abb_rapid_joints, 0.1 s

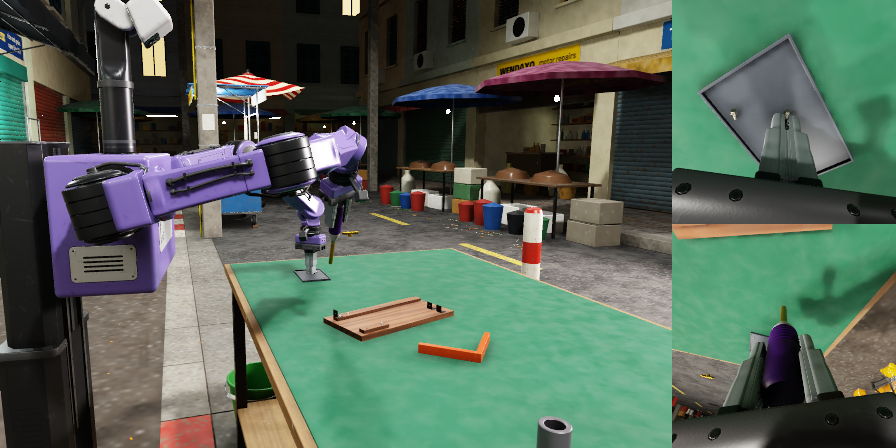R joints 103 6 87 71 -41 -77 -36, 520 151 1022, -1 52 -85, -87 -43 -25, 31. L joints 113 37 -11 56 13 -61 35, 521 592 783, 0 0 -100, -81 58 0, 2. Torso joints 694. Base. Camera 269 -1093 1203, 20 97 -15, 98 -20 0
T_ROB_R: MoveAbsJ [103.2,6.1,87.5,70.9,-40.7,-77.0,-36.3], vmax, fine, tool0;
T_ROB_R: g_MoveTo 31.3;
T_ROB_L: MoveAbsJ [113.3,36.7,-11.4,56.1,12.8,-61.2,35.0], vmax, fine, tool0;
T_ROB_L: g_MoveTo 1.8;
Set_torso [694.1];
Set_base [0.0,0.0,0.0];

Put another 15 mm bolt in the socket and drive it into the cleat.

T_ROB_R: MoveAbsJ [103.3,6.3,87.5,71.1,-40.7,-76.9,-36.4], vmax, fine, tool0;
T_ROB_R: g_MoveTo 21.6;
T_ROB_L: MoveAbsJ [121.6,34.1,-14.4,64.3,11.9,-60.6,37.2], vmax, fine, tool0;
T_ROB_L: g_MoveTo 0.0;
